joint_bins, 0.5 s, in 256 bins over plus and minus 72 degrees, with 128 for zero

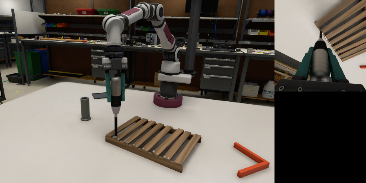R joints 16 43 65 -12 76 -75, 521 -115 190, 16 11 -98, -55 84 0, 36. Camera 1126 136 428, -91 -27 -31, -29 96 3

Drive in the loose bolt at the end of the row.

128 128 129 129 127 128 82
